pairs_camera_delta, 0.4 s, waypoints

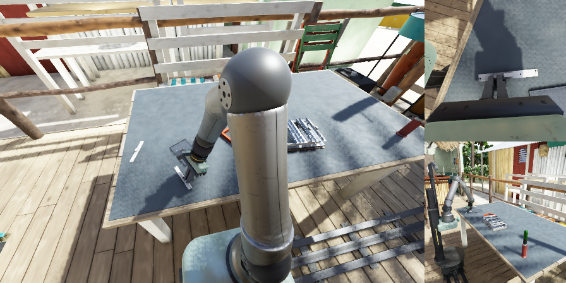R -105 161 680, -38 80 47, -58 -60 54, 6. Base. Camera 629, 0 -67 -74

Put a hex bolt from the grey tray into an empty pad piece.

position x=-2 y=+1 z=+0
